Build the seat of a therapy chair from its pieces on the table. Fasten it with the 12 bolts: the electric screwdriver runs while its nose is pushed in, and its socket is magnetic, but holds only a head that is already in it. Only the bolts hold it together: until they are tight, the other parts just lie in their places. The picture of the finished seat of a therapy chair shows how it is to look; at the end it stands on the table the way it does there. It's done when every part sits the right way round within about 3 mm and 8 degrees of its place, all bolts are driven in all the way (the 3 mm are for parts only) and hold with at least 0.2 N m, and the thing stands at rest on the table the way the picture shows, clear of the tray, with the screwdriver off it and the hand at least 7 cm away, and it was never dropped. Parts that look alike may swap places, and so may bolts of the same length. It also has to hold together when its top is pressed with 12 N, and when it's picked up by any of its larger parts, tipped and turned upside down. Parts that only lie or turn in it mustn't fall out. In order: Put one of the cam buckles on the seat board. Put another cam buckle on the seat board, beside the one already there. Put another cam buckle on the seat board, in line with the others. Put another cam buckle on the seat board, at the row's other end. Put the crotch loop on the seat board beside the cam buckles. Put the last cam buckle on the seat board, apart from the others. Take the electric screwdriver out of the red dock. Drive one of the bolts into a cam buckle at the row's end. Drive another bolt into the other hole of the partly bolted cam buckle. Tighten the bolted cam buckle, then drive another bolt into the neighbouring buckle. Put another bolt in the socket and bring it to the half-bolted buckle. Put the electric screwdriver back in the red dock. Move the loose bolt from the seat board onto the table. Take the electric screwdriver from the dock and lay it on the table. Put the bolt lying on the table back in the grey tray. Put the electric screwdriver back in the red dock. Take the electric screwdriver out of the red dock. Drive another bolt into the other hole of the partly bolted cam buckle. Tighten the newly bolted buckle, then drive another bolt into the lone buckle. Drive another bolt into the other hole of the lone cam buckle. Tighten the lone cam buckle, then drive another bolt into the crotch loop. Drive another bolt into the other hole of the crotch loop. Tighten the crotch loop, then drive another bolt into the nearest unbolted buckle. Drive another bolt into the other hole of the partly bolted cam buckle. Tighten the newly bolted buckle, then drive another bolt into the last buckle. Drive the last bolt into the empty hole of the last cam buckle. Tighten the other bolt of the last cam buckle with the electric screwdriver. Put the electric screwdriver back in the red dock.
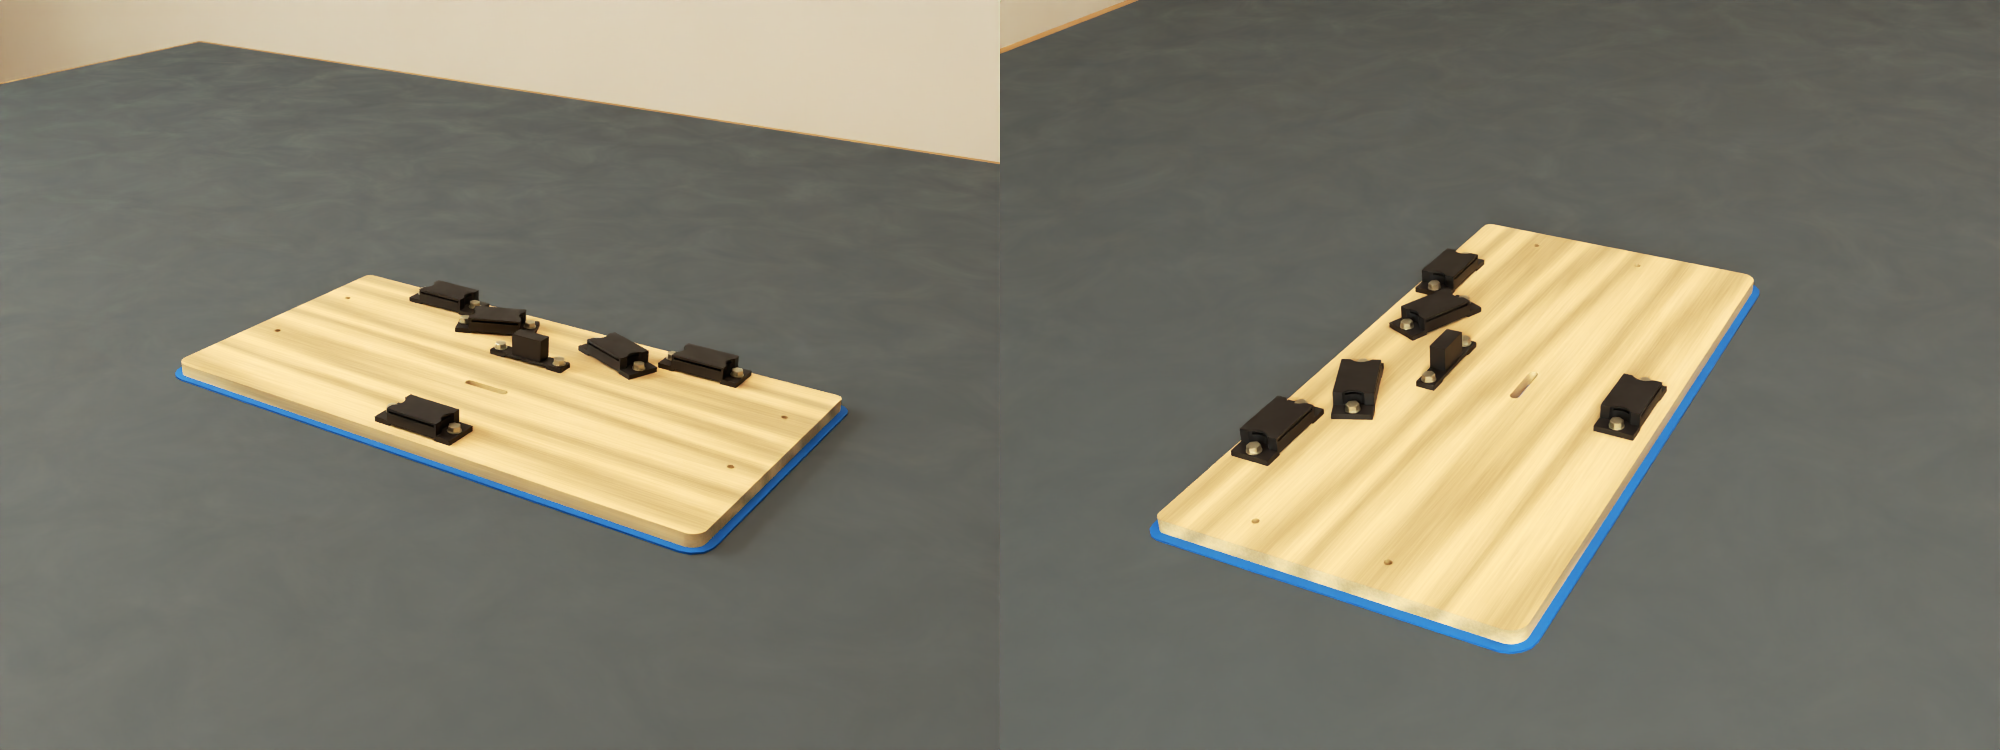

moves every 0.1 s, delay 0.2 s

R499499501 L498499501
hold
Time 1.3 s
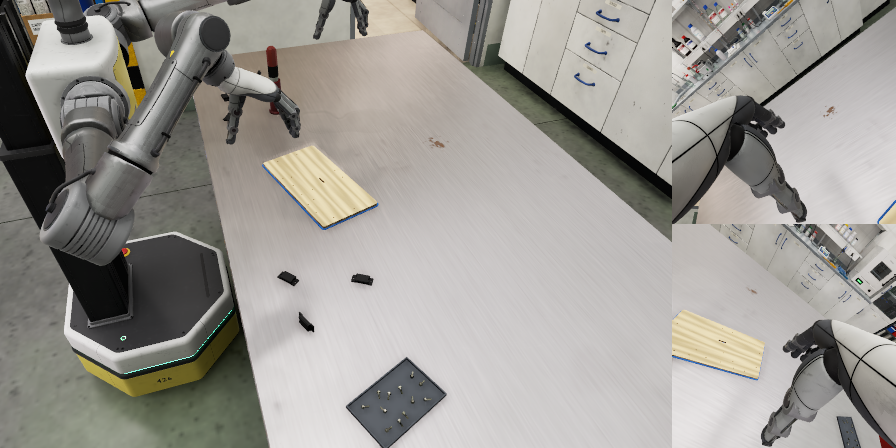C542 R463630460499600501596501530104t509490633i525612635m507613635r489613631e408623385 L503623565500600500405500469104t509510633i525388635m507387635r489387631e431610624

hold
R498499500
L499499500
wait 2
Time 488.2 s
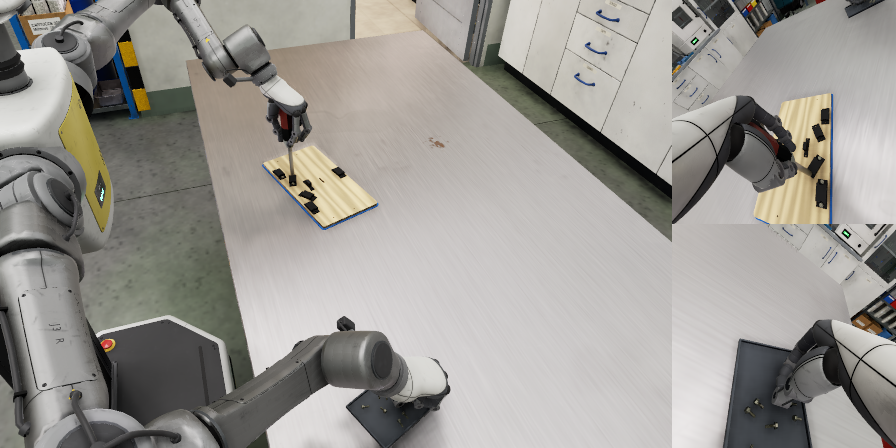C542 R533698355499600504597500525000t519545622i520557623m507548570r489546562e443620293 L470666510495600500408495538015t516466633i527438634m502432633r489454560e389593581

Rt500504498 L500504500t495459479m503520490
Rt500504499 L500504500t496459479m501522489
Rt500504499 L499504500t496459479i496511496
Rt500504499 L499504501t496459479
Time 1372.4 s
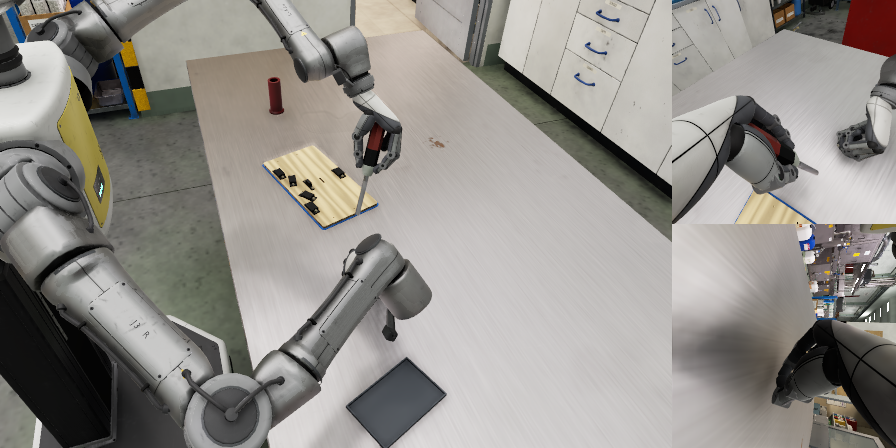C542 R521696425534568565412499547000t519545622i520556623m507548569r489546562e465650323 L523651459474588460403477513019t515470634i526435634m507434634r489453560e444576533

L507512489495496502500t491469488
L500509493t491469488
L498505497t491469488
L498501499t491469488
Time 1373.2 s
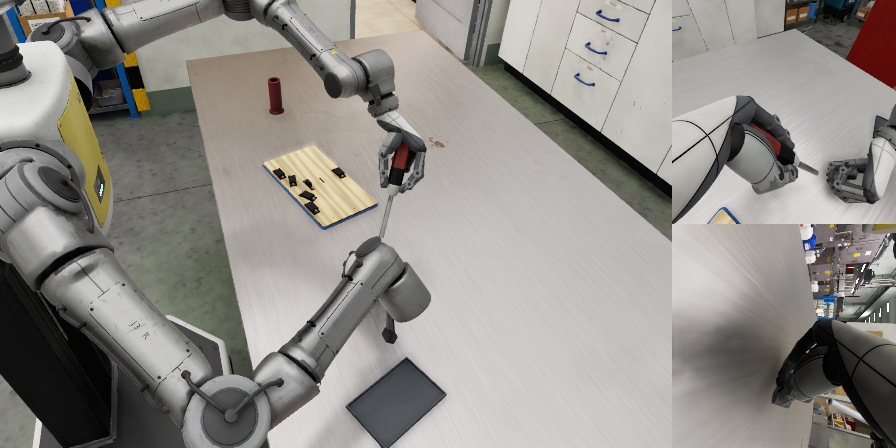C542 R521696425535567565412500547000t519545622i520556623m507548569r489546562e465650323 L531657452474580446404473506019t515470634i526435634m507434634r489453560e448584529

Lt491469488
Lt491469488
Lt491469488
Lt491469488
Lt491469488
Lt491469488
Lt491469488
Lt491469488
Ri501496498 Lt491469488
Lt491469488
Lt491469488
Lt491469488
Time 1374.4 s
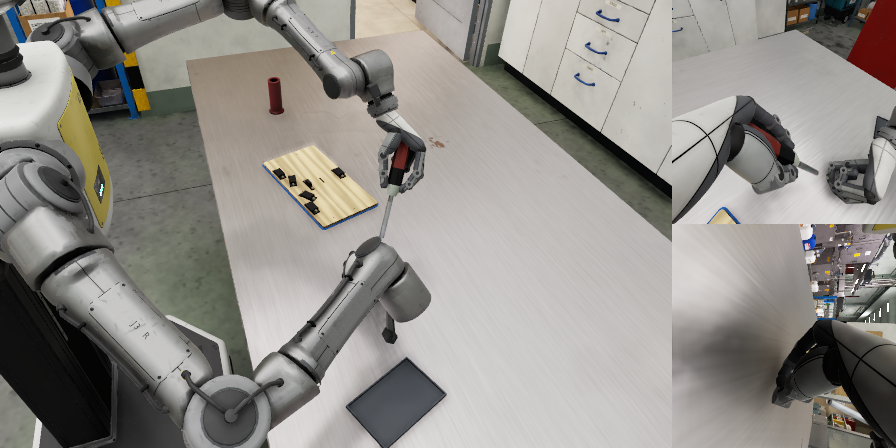C542 R521696425535567565412499547000t519545622i520556623m507548569r489546562e465650323 L531657452474580446404473506019t515470634i526435634m507434634r489453560e448583529

Lt491469488
Lt491469488
Lt491469488
Lt491469488
Lt491469488
Lt491469488
Lt491469488
Rt501503499 Lt491469488
Rt501503499 Lt491469488
Rt501503499 Lt491469488
Rt501503499 Lt491469488
Rt502503499 Lt491469488
Rt502503499 Lt491469488
Rt502503499 Lt491469488
Rt502503499 Lt491469488
Rt502503499 Lt491469488
Rt502503499 Lt491469488
Rt502503499 Lt491469488
Rt502503499 L498500500t491469488
Rt502503499 L497503497t491469488
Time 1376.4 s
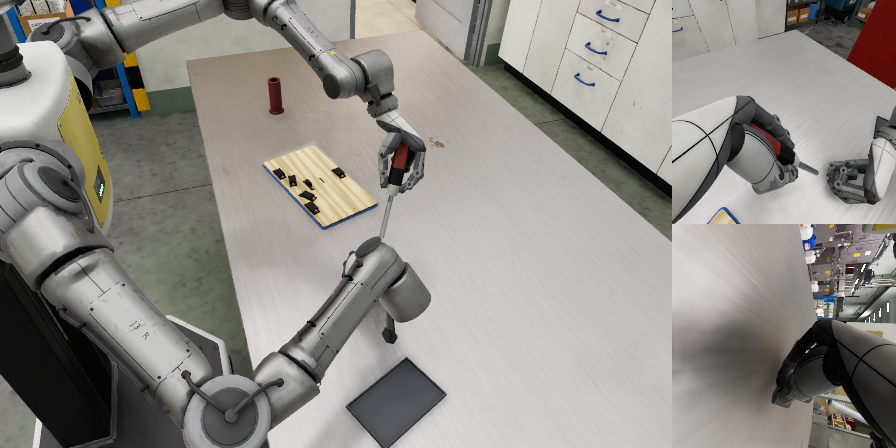C542 R521696425535567565412499547000t519545622i520556623m507548569r489546562e465650323 L531657452474580446404473506019t515470634i526435634m507434634r489453560e448583529

Rt502503499 L496509494t491469488
Rt502503499 L495514490t491469488
Rt502503499 L495516489t491469488e506507490
Rt502503499 L496512492t491469488
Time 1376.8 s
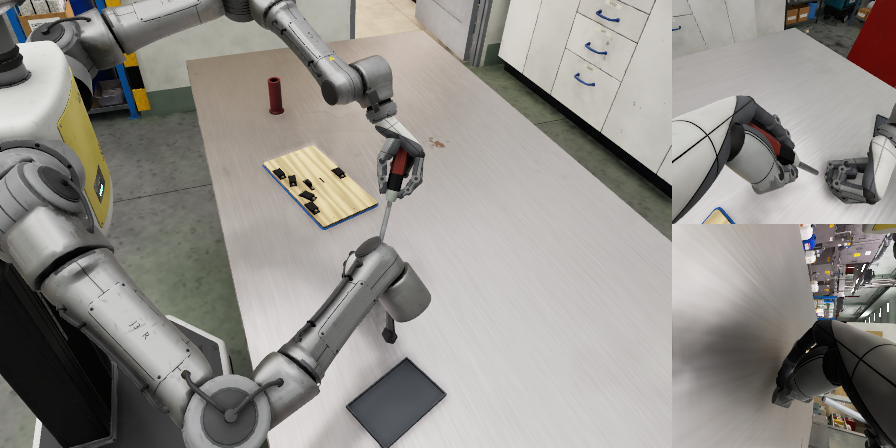C542 R521696425535567565412500547000t519545622i520556623m507548569r489546562e465650323 L530661449474580446404473506019t515470634i526435634m507434634r489453560e449585527

Rt502503499 L496506495t491469488
Rt502503499 Lt491469488
Rt502504499 L498499500t491469488
Rt502504499 Lt491469488
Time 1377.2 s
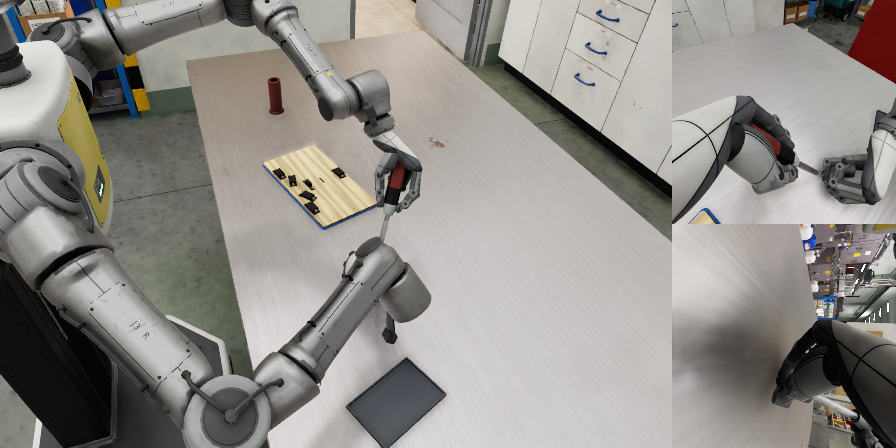C542 R521696425535567565412499547000t519545622i520556623m507548569r489546562e465650323 L529665446474580446404473506019t515470634i526435634m507434634r489453560e450586525

Rt502503499 Lt491469488
Rt502503498 Lt491469488
Rt502503498 Lt491469488
Rt502503498 Lt491469488
Rt502504499 Lt491469488
Rt502504499i500496498 Lt491469488
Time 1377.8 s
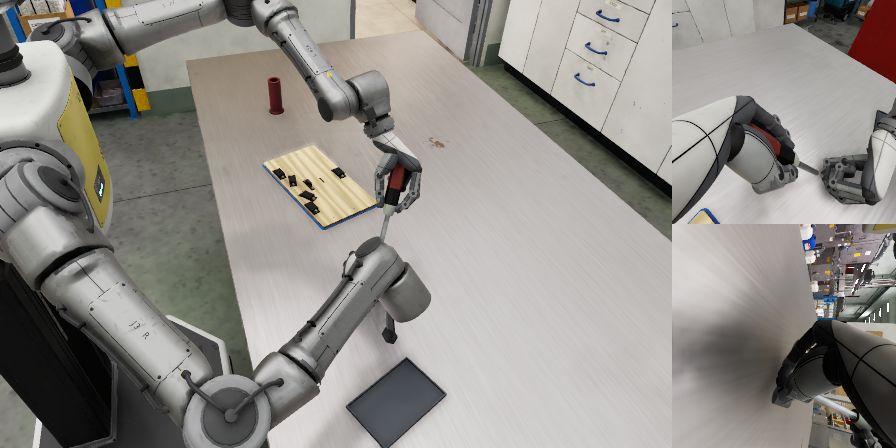C542 R521696425535567565412499547000t519545622i521556623m507548569r489546562e465650323 L529665446474580446404473506019t515470634i526435634m507434634r489453560e450586525

Rt502504499 Lt491469488
Rt502504499 Lt491469488
Rt502504498 Lt491469488
Rt502504498 Lt491469488
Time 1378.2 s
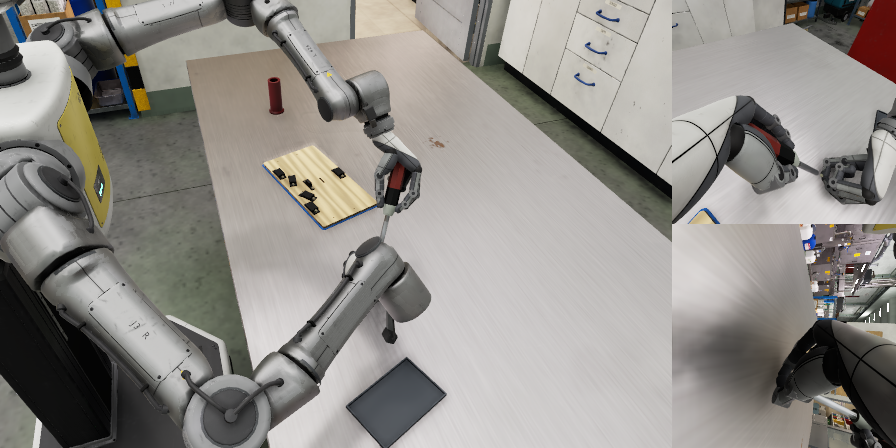C542 R521696425535567565412499547000t519545623i520556623m507548569r489546562e465650323 L529665446474580446404473506019t515470634i526435634m507434634r489453560e450586525

Rt502503498 Lt491469488
Rt502504498 Lt491469488
Rt502504499 Lt491469488
Rt502504499 Lt491469488
Rt502504499 Lt491469488
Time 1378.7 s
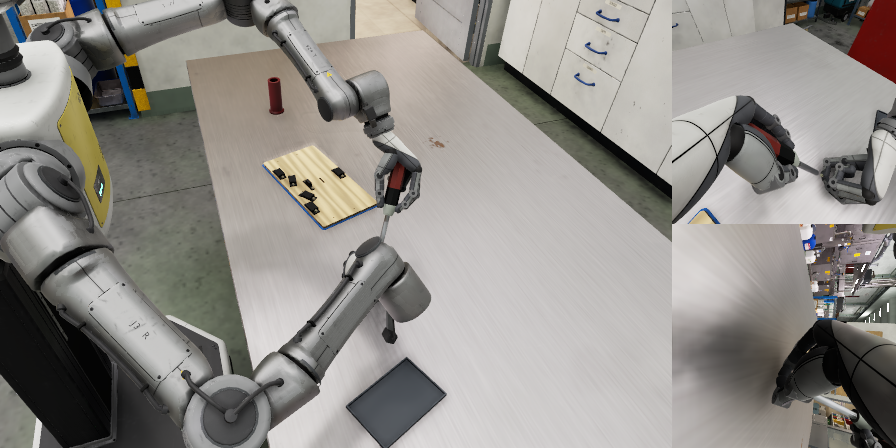C542 R521696425535567565412499547000t519545622i520556623m507548569r489546562e465650323 L529665446474580446404473506019t515470634i526435634m507434634r489453560e450586525

Rt502504498 Lt491469488
Rt502504498 Lt491469488
Rt502504498 Lt491469488
Rt502504498 Lt491469488
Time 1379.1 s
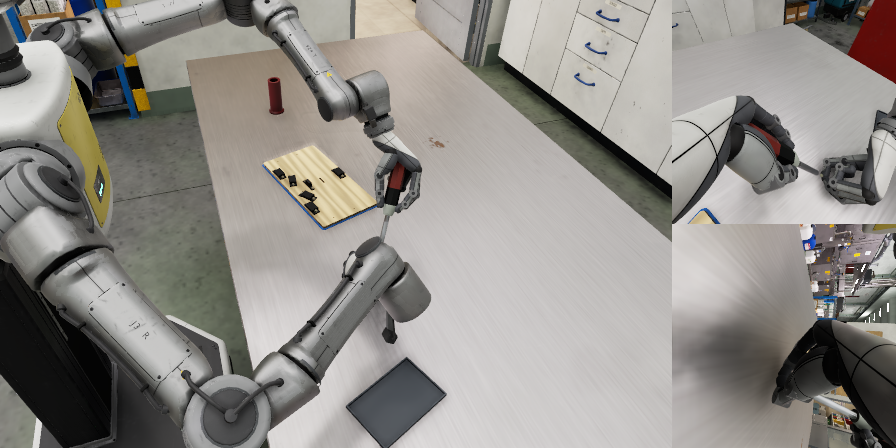C542 R521696425535567565412499547000t519545622i520556623m507548569r489546562e465650323 L529665446474580446404473506019t515470634i526435634m507434634r489453560e450586525

Rt502504499 L498500500t491469488
Rt502504499 L497504497t491469488
Rt502504499 L496508494t491469488
Rt502503498 L495509493t491469488
Rt502503498 L495507494t491469488
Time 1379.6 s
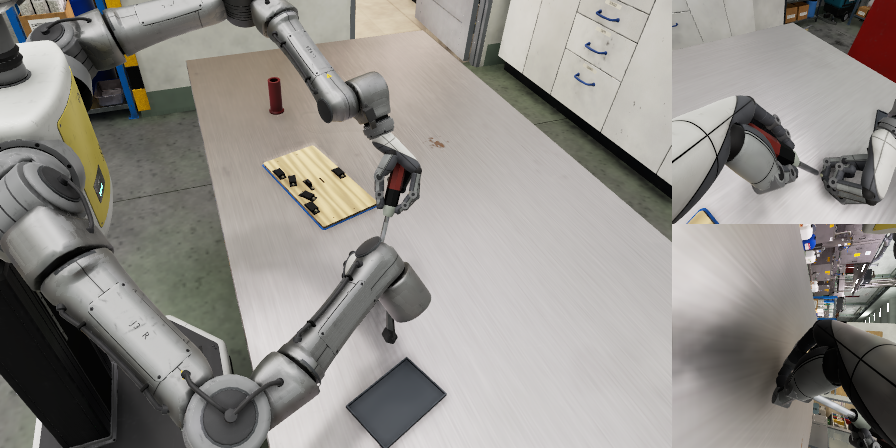C542 R521696425535567565412500547000t519545623i520556623m507548569r489546562e465650323 L528667445474580446404473506019t515470634i526435634m507434634r489453560e451586524

Rt502503498 L497504496t491469488
R498498500t502504499 L498503498t491469488e503504495
Rt502504499 L497503498t491469488
Rt502504499 L496502497t491469488
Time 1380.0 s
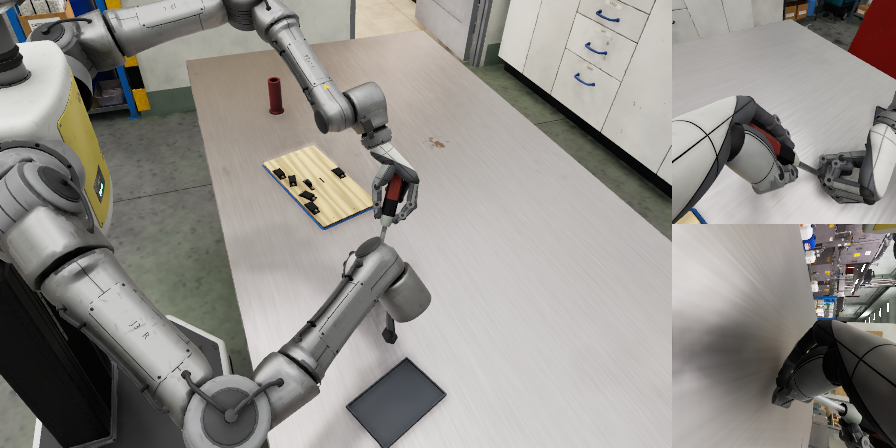C542 R521696425535567565412500547000t519545622i520556623m507548569r489546562e465650322 L528671443474580446404473506019t515470634i526435634m507434634r489453560e452587522

Rt502504498 L496502497t491469488
Rt502504498 L497502498t491469488
Rt502504498 L497502498t491469488
Rt502504498 L497502498t491469488
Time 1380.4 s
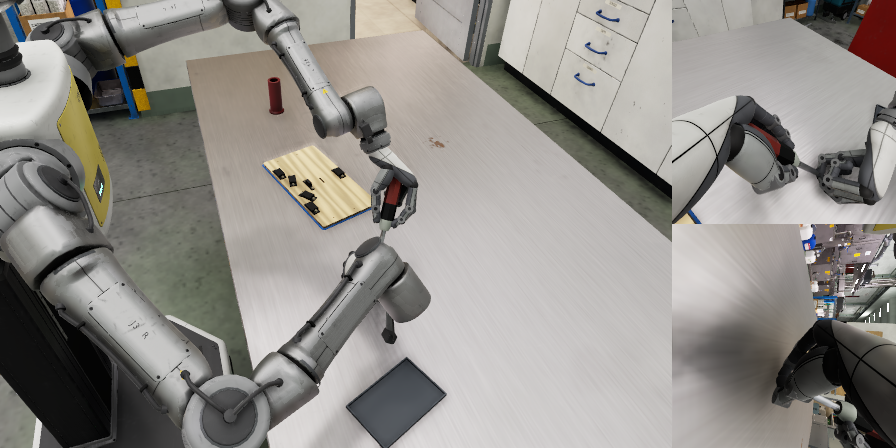C542 R521696425535567565412499547000t519545622i520556623m507548569r489546562e465650322 L527672442474580446404473506019t515470634i526435634m507434634r489453560e452587521

Rt502504498 L497502498t491469488
Rt502504498 L497503498t491469488
Rt502504499 L497503498t491469488
Rt502504499 L497503498t491469488
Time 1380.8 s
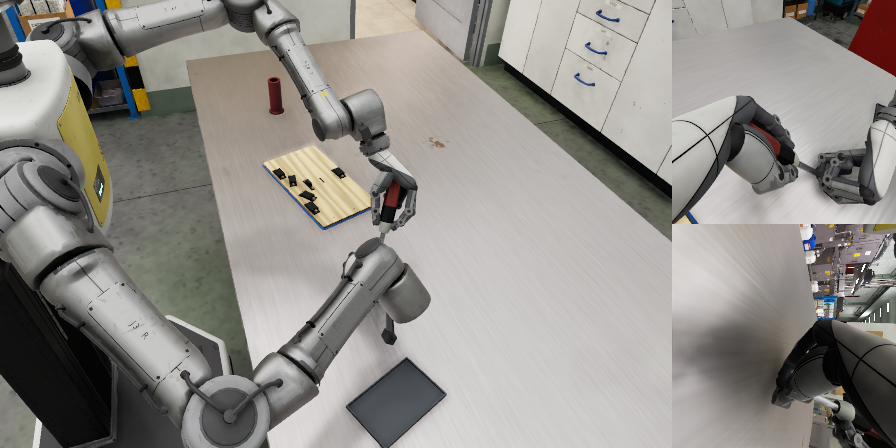C542 R521696424535567565412499547000t519544622i520556623m507548569r489546562e464650322 L527673441474580446404473506019t515470634i526435634m507434634r489453560e452587520

Rt502504499 Lt491469488
Rt502504498 L497501499t491469488m500512495
Rt501505498 L498499500t491469488
L498498501t491469488
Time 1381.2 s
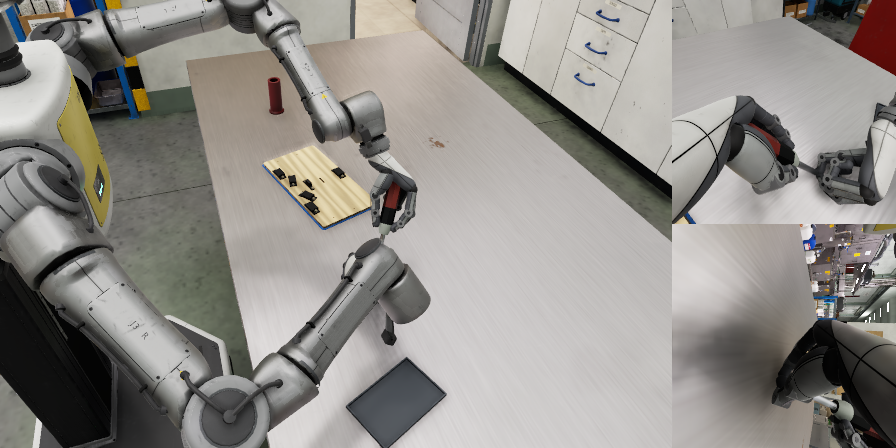C542 R521697424535567565412499547000t519545622i520556623m507548569r489546562e464650322 L527674441474580446404473506019t515470634i526435634m507434634r489453560e453588520

L498497502t491469488
L498497502t491469488m499511495
L499496503t491469488
L499495503t491469488
